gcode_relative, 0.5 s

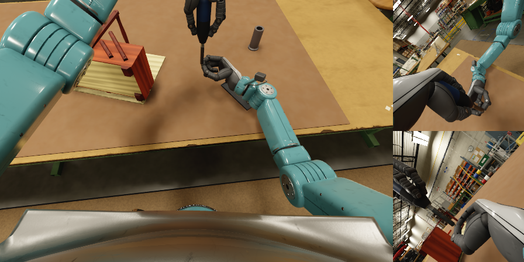R 592 0 887, -12 98 16, 99 12 0, 0, tips 19 41 105, 19 54 107, 7 45 63. L 595 -14 1006, 2 -2 -100, -5 100 -2, 26, tips 15 -18 124, 24 -59 125, 6 -58 126. Base. Camera 159 1 1277, 46 1 -89, 2 -100 0

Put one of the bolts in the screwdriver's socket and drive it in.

T2 G91 G1 X0.4 Y-2.1 Z-1.0 A0.0 B0.0 C0.0 S11.1
